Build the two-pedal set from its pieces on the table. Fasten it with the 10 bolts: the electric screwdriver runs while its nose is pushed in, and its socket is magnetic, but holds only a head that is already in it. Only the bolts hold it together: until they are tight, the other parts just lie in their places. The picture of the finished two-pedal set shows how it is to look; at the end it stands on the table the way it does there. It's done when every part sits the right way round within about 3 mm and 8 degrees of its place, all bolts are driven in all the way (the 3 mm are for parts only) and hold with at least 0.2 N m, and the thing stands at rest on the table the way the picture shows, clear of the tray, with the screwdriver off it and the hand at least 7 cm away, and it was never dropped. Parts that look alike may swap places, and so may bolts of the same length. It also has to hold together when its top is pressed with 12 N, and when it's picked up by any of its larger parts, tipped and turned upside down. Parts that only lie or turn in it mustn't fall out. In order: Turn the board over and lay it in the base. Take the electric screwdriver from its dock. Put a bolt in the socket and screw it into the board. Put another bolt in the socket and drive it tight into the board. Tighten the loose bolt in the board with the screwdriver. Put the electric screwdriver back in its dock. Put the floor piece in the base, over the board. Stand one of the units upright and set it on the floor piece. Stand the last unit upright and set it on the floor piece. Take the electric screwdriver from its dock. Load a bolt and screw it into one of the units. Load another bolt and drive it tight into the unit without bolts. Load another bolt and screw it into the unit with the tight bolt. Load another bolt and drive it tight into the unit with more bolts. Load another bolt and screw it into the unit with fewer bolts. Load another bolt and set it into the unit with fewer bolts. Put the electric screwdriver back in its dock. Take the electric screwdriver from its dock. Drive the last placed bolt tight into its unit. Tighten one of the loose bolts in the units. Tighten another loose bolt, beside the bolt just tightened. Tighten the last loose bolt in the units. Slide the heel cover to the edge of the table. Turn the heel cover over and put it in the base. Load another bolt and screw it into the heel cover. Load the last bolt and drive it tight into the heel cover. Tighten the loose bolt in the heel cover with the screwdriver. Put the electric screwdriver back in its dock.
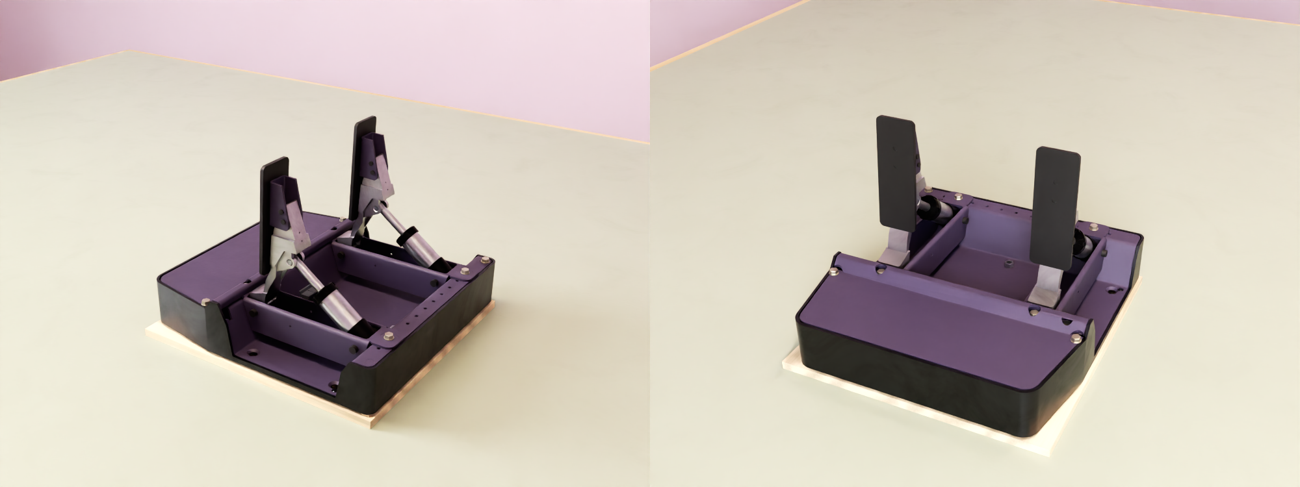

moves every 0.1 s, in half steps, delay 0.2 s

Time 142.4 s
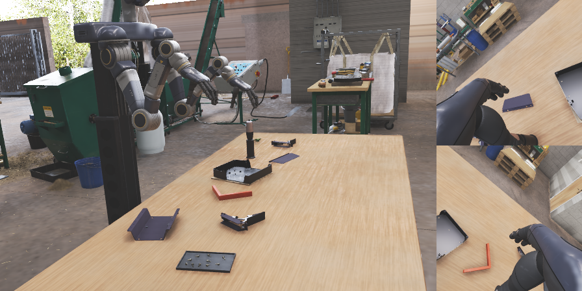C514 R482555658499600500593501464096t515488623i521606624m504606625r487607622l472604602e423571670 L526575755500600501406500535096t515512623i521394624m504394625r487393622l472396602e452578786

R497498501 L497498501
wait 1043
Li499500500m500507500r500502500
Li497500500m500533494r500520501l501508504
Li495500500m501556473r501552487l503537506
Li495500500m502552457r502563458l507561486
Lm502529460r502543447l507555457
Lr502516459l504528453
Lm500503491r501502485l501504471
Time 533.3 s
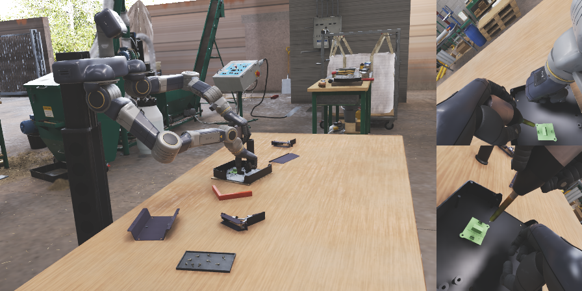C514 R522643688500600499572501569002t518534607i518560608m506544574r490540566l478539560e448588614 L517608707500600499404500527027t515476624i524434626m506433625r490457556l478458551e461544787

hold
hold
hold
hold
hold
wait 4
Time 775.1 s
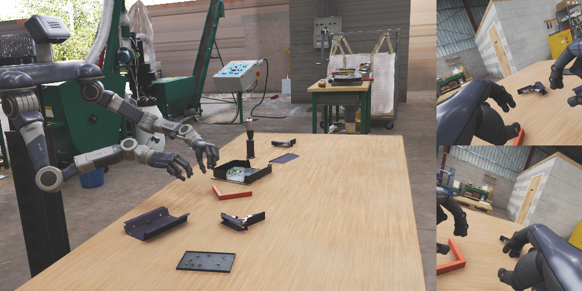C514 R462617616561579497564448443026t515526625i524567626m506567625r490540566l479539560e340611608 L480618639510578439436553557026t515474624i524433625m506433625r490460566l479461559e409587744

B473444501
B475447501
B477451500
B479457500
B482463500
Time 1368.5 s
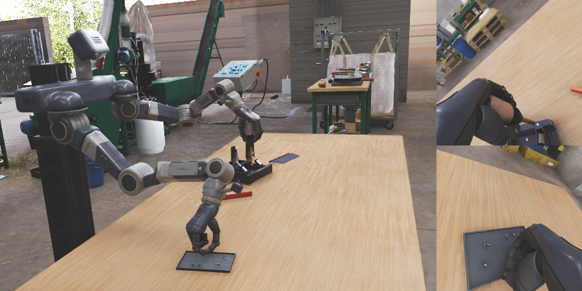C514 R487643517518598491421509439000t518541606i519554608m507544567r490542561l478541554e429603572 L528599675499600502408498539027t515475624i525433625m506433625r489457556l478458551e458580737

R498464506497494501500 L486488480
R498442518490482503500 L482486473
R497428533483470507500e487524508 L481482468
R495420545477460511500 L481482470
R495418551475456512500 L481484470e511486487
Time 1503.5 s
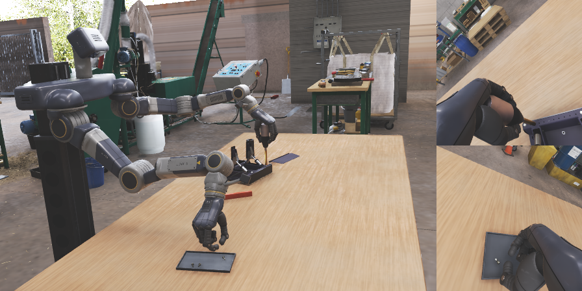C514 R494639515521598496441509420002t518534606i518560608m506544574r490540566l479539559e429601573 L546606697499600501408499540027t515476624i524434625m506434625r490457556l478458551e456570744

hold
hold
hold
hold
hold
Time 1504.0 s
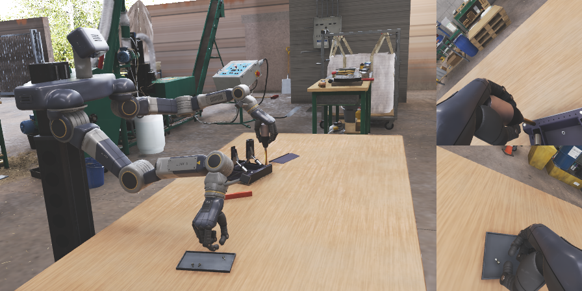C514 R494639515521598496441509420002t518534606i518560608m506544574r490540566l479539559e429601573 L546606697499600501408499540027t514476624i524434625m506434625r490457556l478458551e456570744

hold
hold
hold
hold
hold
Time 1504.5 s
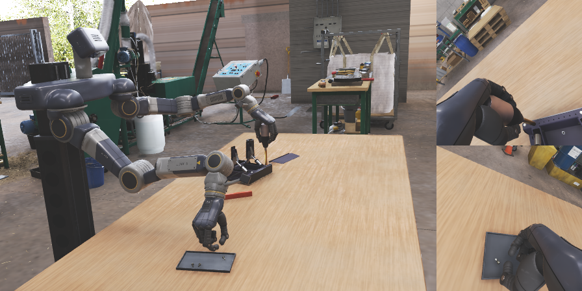C514 R494639515521598496441509420002t518534606i518560608m506544574r490540566l479539559e429601573 L546606697499600501408499540027t514476624i524434625m506434625r490457556l478458551e456570744

hold
hold
hold
hold
hold
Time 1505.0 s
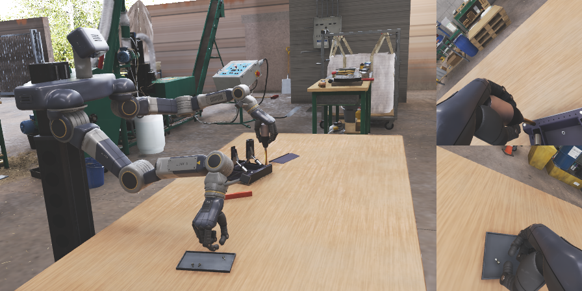C514 R494639515521598496441509420002t518534606i518560608m506544574r490540566l479539559e429601573 L546606697499600501408499540027t514476624i524434625m506434625r490457556l478458551e456570744

hold
hold
hold
hold
hold
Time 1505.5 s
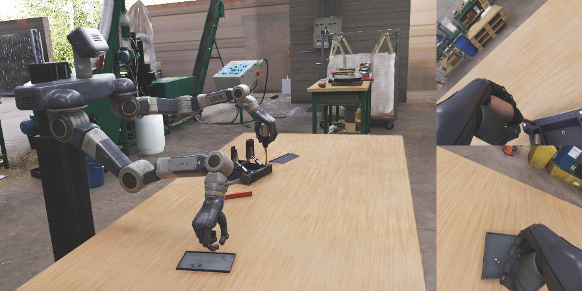C514 R494639515521598496441509420002t518534606i518560608m506544574r490540566l479539559e429601573 L546606697499600501408499540027t514476624i524434625m506434625r490457556l478458551e456570744

hold
hold
hold
hold
Lt502480494
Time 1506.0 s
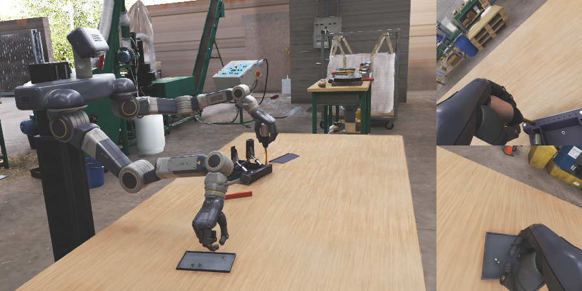C514 R494639515521598496441509420002t518534606i518560608m506544574r490540566l479539559e429601573 L546606697499600501408499540027t514476624i524434625m506434625r490457556l478458551e456570744

hold
hold
hold
hold
hold
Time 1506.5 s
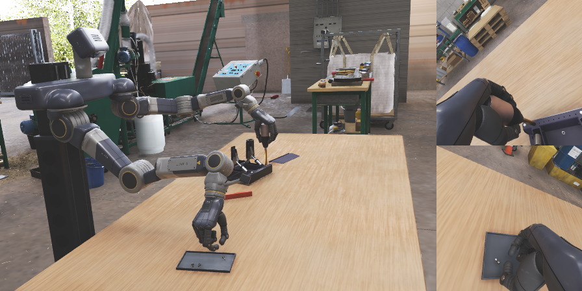C514 R494639515521598496441509420002t518534606i518560608m506544574r490540566l479539559e429601573 L546606697499600501408499540026t514476624i524434625m506434625r490457556l478458551e456570744

Li498511497
hold
hold
hold
hold
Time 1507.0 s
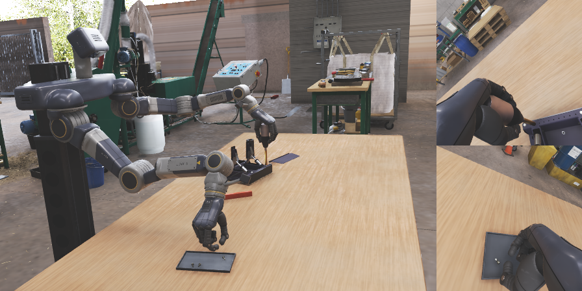C514 R494639515521598496441509420002t518534606i518560608m506544574r490540566l479539559e429601573 L546606697499600501408499540027t514476624i524434625m506434625r490457556l478458551e456570744

hold
hold
hold
hold
hold
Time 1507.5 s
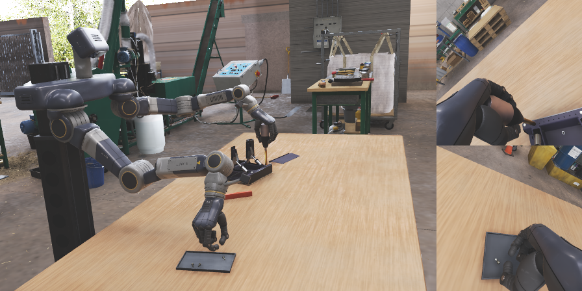C514 R494639515521598496441509420002t518534606i518560608m506544574r490540566l479539559e429601573 L546606697499600501408499540027t514476624i524434625m506434625r490457556l478458551e456570744

hold
hold
hold
hold
hold
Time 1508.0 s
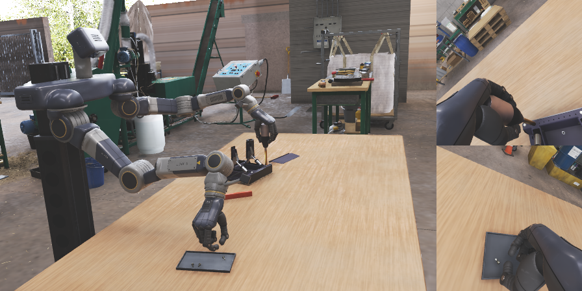C514 R494639515521598496441509420002t518534606i518560608m506544574r490540566l479539559e429601573 L546606697499600501408499540027t514476624i524434625m506434625r490457556l478458551e456570744

hold
hold
hold
hold
hold
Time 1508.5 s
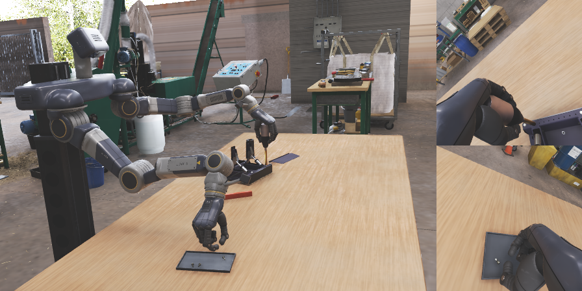C514 R494639515521598496441509420002t518534606i518560608m506544574r490540566l479539559e429601573 L546606697499600501408499540027t514476624i524434625m506434625r490457556l478458551e456570744

Li498511496
hold
Lt502480495
hold
Li498511497
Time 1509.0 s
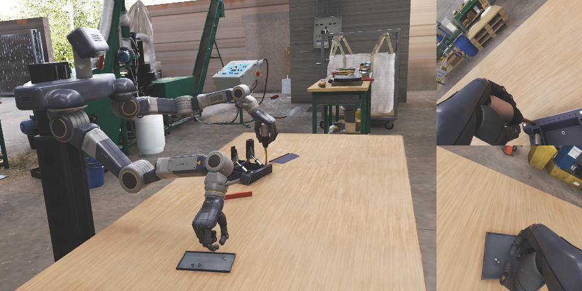C514 R494639515521598496441509420002t518534606i518560608m506544574r490540566l479539559e429601573 L546606697499600501408499540027t514476624i524434625m506434625r490457556l478458551e456570744

hold
hold
hold
L497500501
hold
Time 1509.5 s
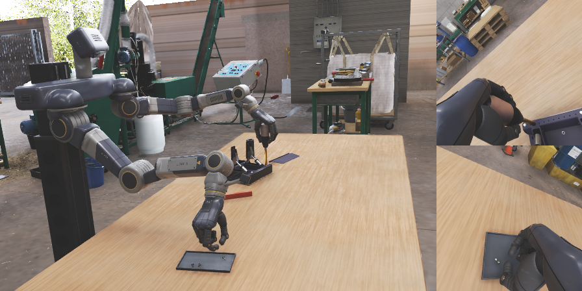C514 R494639515521598496441509420002t518534606i518560608m506544574r490540566l479539559e429601573 L546606697499600501408499540027t514476624i524434625m506434625r490457556l478458551e456570744

L496504499
L496506499
hold
L497508501
hold
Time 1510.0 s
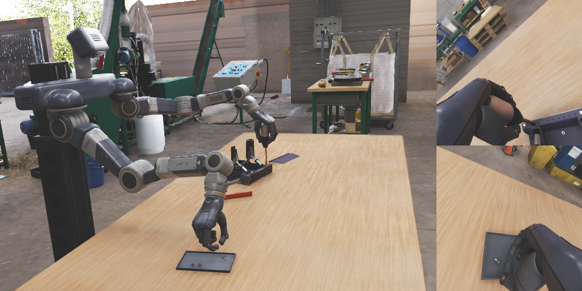C514 R494639515521598496441509420002t518534606i518560608m506544574r490540566l479539559e429600573 L546606697499600501408499540027t514476624i523434625m506434625r490457556l478458551e456570744

hold
L497506501t501480495
L497508501
hold
hold
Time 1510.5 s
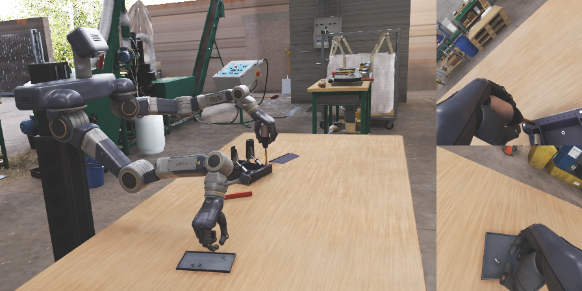C514 R494639515521598496441509420002t518534606i518560608m506544574r490540566l479539559e429600573 L546607697499600501408499540027t514476624i523434625m506434625r490457556l478458551e455571744

hold
hold
hold
hold
hold
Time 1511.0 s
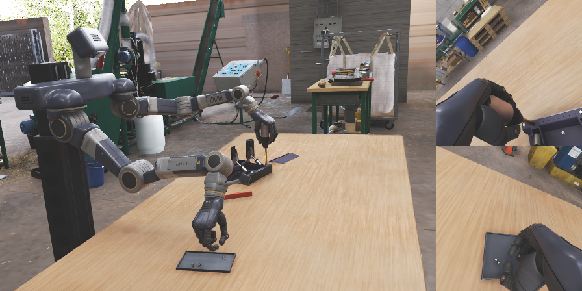C514 R494639515521598496441509420002t518534606i518560608m506544574r490540566l479539559e429600573 L546607697499600501408499540027t514476624i523434625m506434625r490457556l478458551e455571744

L497504501
L497500501
L497498501
L498498499
hold
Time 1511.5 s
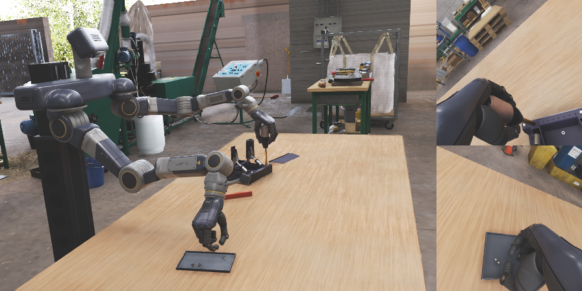C514 R494639515521598496441509420002t518534606i518560608m506544574r490540566l479539559e429600573 L546607697499600501408499540027t514476624i523434625m506434625r490457556l478458551e455570744

hold
hold
hold
hold
hold
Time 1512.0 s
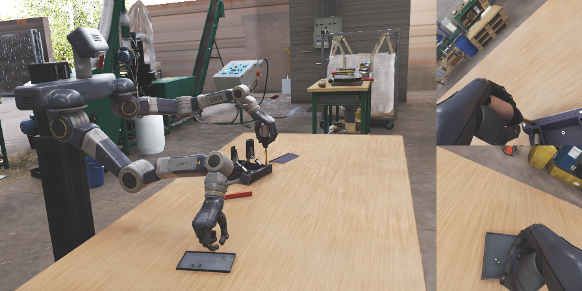C514 R494639515521598496441509420002t518534606i518560608m506544574r490540566l479539559e429601573 L546607697499600501408499540027t514476624i523434625m506434625r490457556l478458551e456570744

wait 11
R498500499
R501502498
R501504496
R501506496500502500500
R501508496500504500500 Lt501488497i499507498m500505498
R501508496501504498500 Lt500498500i500501500m500501500
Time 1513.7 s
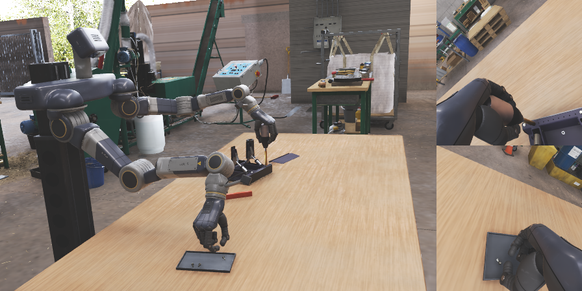C514 R495640514521598496441509420002t518534606i518560608m506544574r490540566l479539559e429600572 L546607697499600501408499540027t514476624i523434625m506434625r490457556l478458551e456570744

R501510496 Lt500501500i500499500m500499500
R501510496500502500500 Lt500502500i500497500m500497500
R503508497500504500500 L496500499t500502500
R503508497
R501508498500502500500 Lt501498500i500505500m501505500r500503510l501503509
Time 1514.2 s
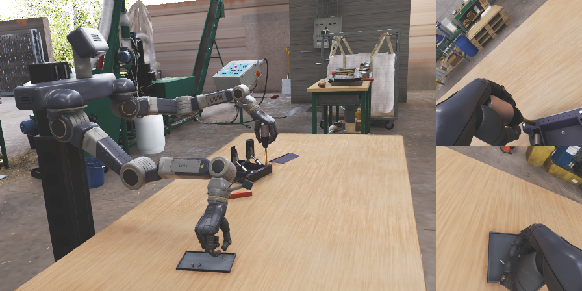C514 R496643513521598495438509422002t518534606i518560608m506544574r490540566l479539559e431597571 L546607697499600501408499540032t514478624i524431625m506431625r490457556l478458551e456570744

R499508497 Lt501498500i500505500
R501506498500502500500 Li500505500
R501504498 Lt501492499i500501499m500502499l500500502
R497504501 Lt501484496i499504498m499505497r500500498l500499498
R497506501 Lt502477494i499508497m499508496r500500497l500500497
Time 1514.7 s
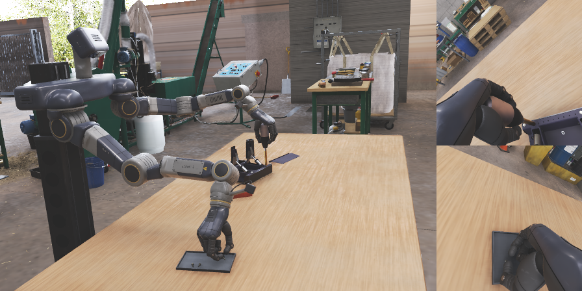C514 R497645512520598495437509423002t518534606i518560608m506544574r490540566l479539559e432594571 L546607697499600501408499540030t515479625i524434626m507434626r490460566l479461559e456570744

R497508501 L498496499
R497506501 L498488499i499509498m500509497r500500497l501500498
R497504501 L498478499499500497500r500500497l501499498
R496504501 L496462501l501499498
R494504500 L496456501r500499497l500500498
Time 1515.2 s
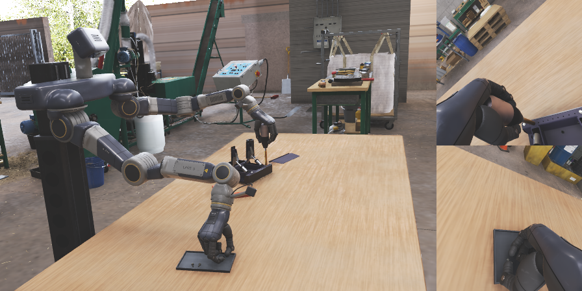C514 R497647512520598495437509423002t518534606i518560608m506544574r490540566l479539559e432594571 L546606697499600501408498540027t515476624i524434625m506434625r490460562l479461556e456570744

R494504500 L496464499l500500498
R496504501 L498476499r500499497l500500498
Ll500499498
Ri500502501 Lr500499498
L497496497l500499499
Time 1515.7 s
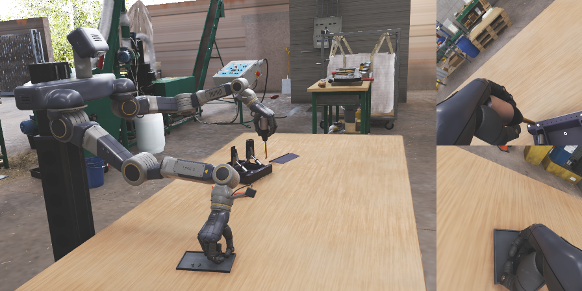C514 R497647512520598495437509423002t518534606i518559607m506544574r490540566l479539559e432594571 L546598698500600501408499540027t515476624i524434625m506434625r490459558l479460553e456567744

Ll500499499
Ri499502502 Lr500499499
hold
hold
Ri499502502
hold
hold
Ri499502502
hold
hold
hold
hold
Ri499503502
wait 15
Lt501480495
hold
hold
hold
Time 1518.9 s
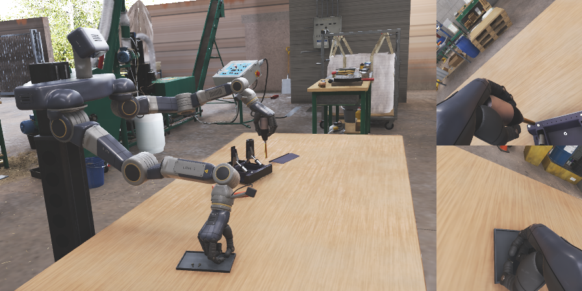C514 R497647512520598495437509423002t518534606i518560608m506544574r490540566l479539559e432594571 L546598697500600501408499540027t515476624i524434625m506434625r490457556l478458551e456567744

Ri499503503
hold
Ri499504502
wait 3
Rt500501499i500499500
Rt500504498i500496498m500500498r500500498l500500498
Ri501496498m500500497r500500497l500500497
Rm500500497l501500497
Rt500502499i500498499m500500497r500500497l501501497
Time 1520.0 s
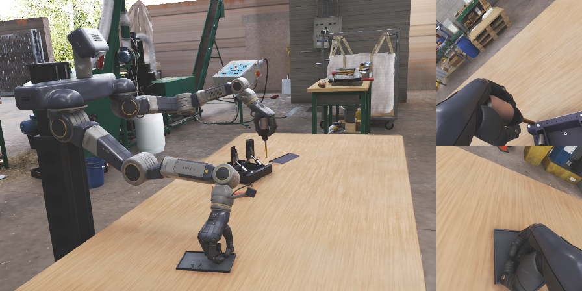C514 R497647512520598495437509423000t518536605i519558607m506544573r490540565l479539558e432594571 L546598697500600501408499540027t514476624i524434625m506434625r490457556l478458551e456567744

Ri500498500m500500497r500500497 Li498510497
Rt500501500m500500497l500500498
Rt500501500m500500497r500500497l500500498
Rt500502500i500498500m500500497l500500498
Rm500500497r500501497l500501498
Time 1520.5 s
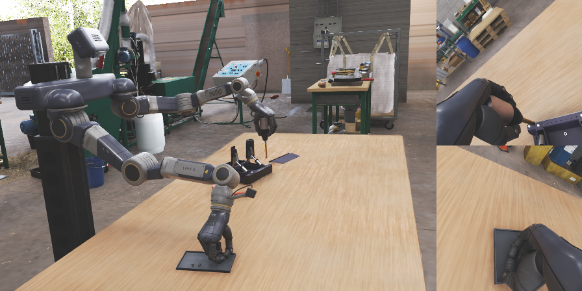C514 R497648512520598495437509423000t518539604i519555606m506544569r491540560l479540554e432594571 L546598697500600501408499540027t514476624i524434625m506434625r490457556l478458551e456567744

Rt500502500i500498500m500500497l500501498
Rt500502500i500498500m500500497
Rm500501498r499501499l500501499
Rt500502499i500497499m500501498
Rt500503499r499501499 Lt502480494
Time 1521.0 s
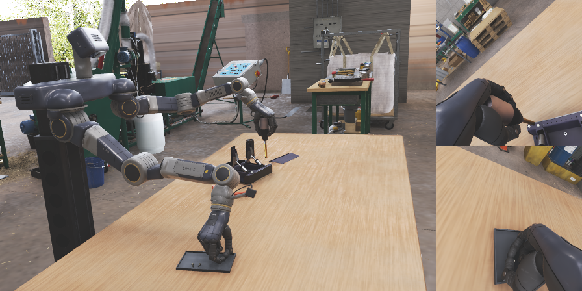C514 R497648512520598495437509423000t518540605i519554607m506544564r490541557l479541551e432594571 L546598697500600501408499540027t514476624i524434625m506434625r490457556l478458551e456567744

Rr500501499
hold
Rr500501499
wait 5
R496500501t500502499m500500501
R496498501i500498499m500500502r500500501l500500501
R497496501t500501500r500500502
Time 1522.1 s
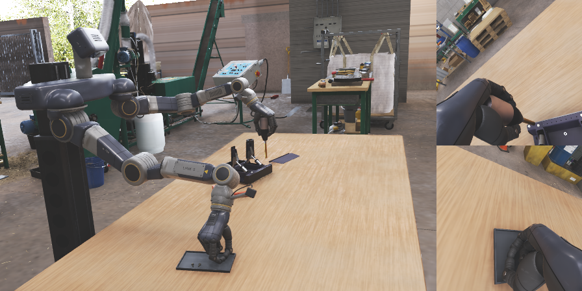C514 R497648512520598495437509423000t518541605i519554607m506545562r490543556l478541551e432594571 L546598697500600501408499540027t514476624i524434625m506434625r490457556l478458551e456567744

R497492501m500500502l500499502
R497488501m500499502r500499502
R496486501m500499502
R496482501l501500501
R496482501i500498500m500500502r500500501
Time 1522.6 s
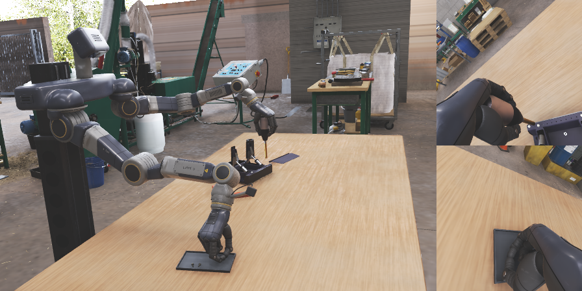C514 R497646513520598495437509423000t518541605i519554607m507544565r490542558l478541553e432594571 L546598697500600501408499540027t514476624i524434625m506434625r490457556l478458551e456567744

R496488501
Rr500500501l500500501
hold
hold
hold
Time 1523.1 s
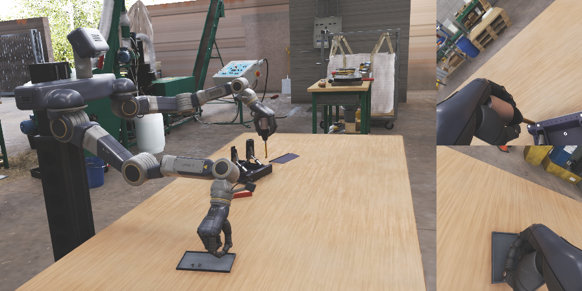C514 R497643513520598495437509423000t517540606i519554608m507544567r490542560l479541554e432594571 L546598697500600501408499540027t514476624i524434625m506434625r490457556l478458551e456567744

Li499509498
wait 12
Ri500498499
hold
hold
hold
hold
Li498510497
hold
hold
hold
hold
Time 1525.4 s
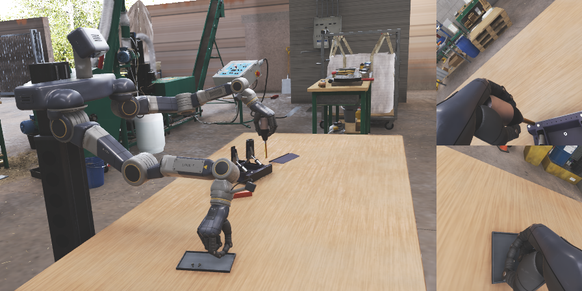C514 R497643513520598495437509423000t517540606i519553608m507544567r490541560l478541554e432594571 L546598697500600501408499540027t514476624i524434625m506434625r490457556l478458551e456567744

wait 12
L496496499
R496488499 L493494491e503492497
R496474499 L488494481
R497450509495494502500 L481488468
R495432521488484504500 L476486460
R495418534482476509500 L473484457
R496408541478472509500 L474486459
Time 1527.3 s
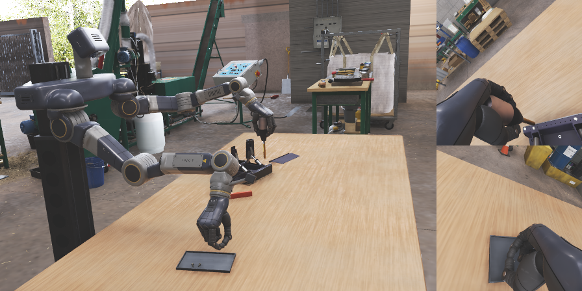C514 R497634514519598492441505419000t517540606i519553608m507544567r490541560l478541554e431597573 L543597691500600501408499540027t514476624i524434625m506434625r490457556l478458551e456566744

R497404546477472511500 L473484461e507486492
R494408542477470511500 L473484461
R494410542477470511500 L474482459
R493414544476470513500e496506499 L473484457
R493422544475468517500 L471484456
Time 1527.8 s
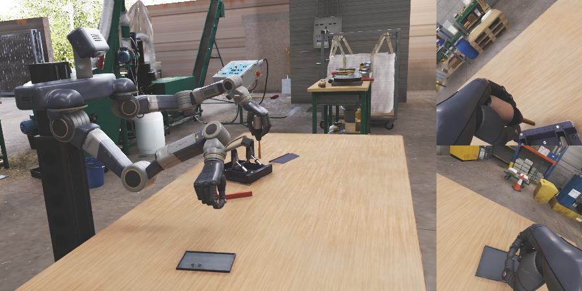C514 R496609525515596476466482408000t517540606i519553608m507544567r490541560l478541554e429602576 L536594680500600501408499539027t514476624i524434625m506434625r490457556l478458551e457563742

R491430544474464519500 L470484453
R492440548471462522500 L470480452e513482481
R491452552469462527500 L468480451
R490462554469460529500 L468482451
R490466554468458531500 L471482454
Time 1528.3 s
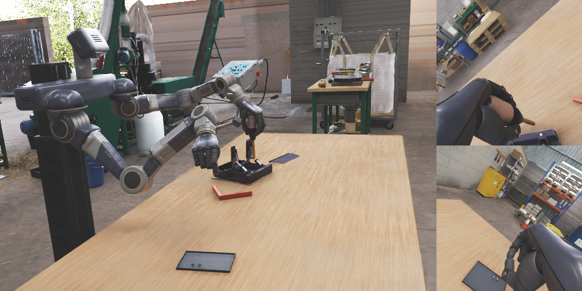C514 R495592537509590457499457410000t517540606i519553608m507544567r490541560l478541554e428604576 L530590669500600501408500539027t514476624i524434625m506434625r490457556l478458551e459561739

R490468554468458531500 L471484454
R490468554468458531500 L471486454e513484475
R492472554468458531500e483510488 L471484454
R492476554468458531500 L471484456e512484470
R492482554468458531500 L471486454501500503500
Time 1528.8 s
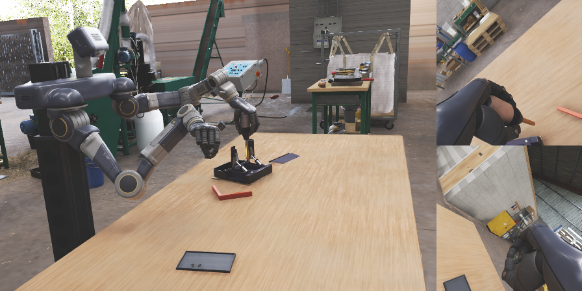C514 R492581552507573432551439439000t517540606i519553608m507544567r490541560l478541554e422609574 L522586655500600501408500539027t514476624i524434625m506434625r490457556l478458551e463557732

R492484554467458529500 L473482455
R489494557466456526500 L471486456500500500500
R488500559466456526500 L471486456
R487504557466456526500 L473486455e510484465
R487504555466456526500 L474484453
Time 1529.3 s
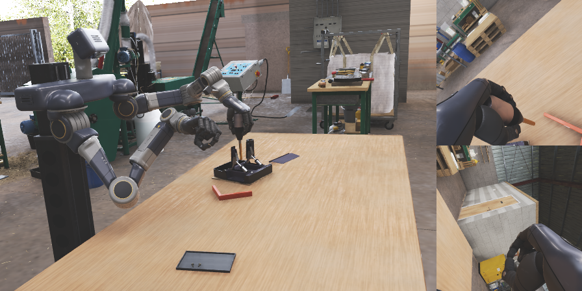C514 R491578566519554418580443482000t517540606i519553608m507544567r490541560l478541554e417614571 L516584644499600501408499539027t514476624i524434625m506434625r490457556l478458551e466554726

R487506555466456526500 L472484452
R487510555466454526500e469508479 L468482451
R486520554467456522500 L468480453
R486532552470456519500 L467482455
R487546549472458514500 L468484457
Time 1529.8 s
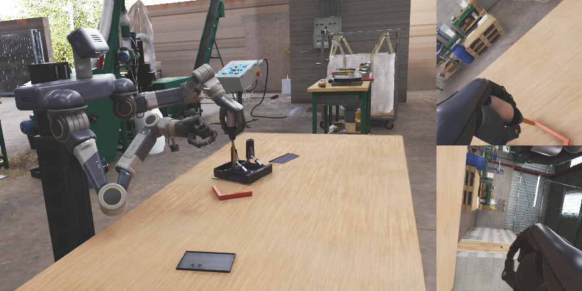C514 R489580583547531418587470539000t517540606i519553608m507544567r490541560l478541554e406619566 L508580629499600501408499539027t514476624i524434625m506434625r490457556l478458551e468549714

R488558547474460508500e414532491 L472484459e501484460
R490572547477460505500 L474484459
R490582547478460501500e392526499 L474486459
R493588546479460499500 L476488460
R494588542479460499500 L478486461
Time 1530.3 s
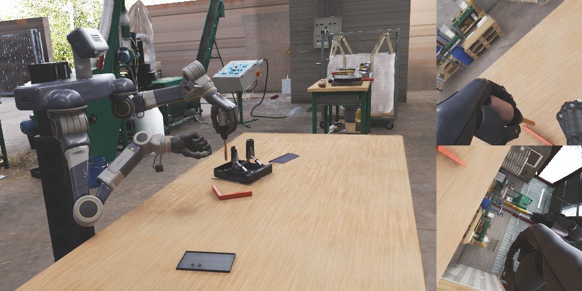C514 R487597597574517435567490574000t517540606i519553607m507544567r490541560l478541554e382627565 L501576617499600501408499539027t514476624i524434625m506434625r490457556l478458551e469546703

R503560528485470501500 L476486460
R514522513492484504500 L474486459e495486458
R519496507497492503500 L476488466
R516486501 L481490476
R509490499 L489494490
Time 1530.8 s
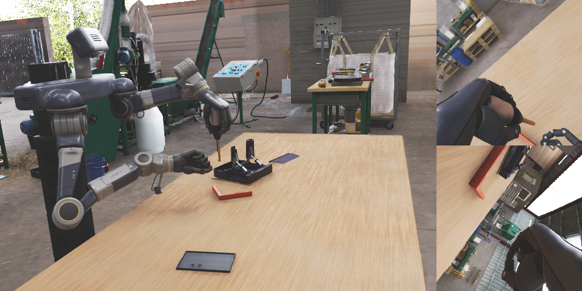C514 R489609604587511452548500588000t517540606i519553607m507544567r490541560l478541554e376623558 L495573606499600501408499539027t514476624i524434625m506434625r490457556l478458551e468543693

R502494501
hold
hold
hold
Rt501501500
hold
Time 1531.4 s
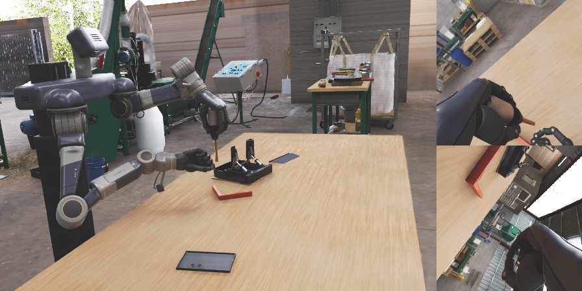C514 R491607604587511452548500588000t517540606i519553607m507544567r490541560l478541554e378622557 L494573605499600501408499539027t514476624i524434625m506434625r490457556l478458551e468543691

hold
hold
hold
hold
hold
hold
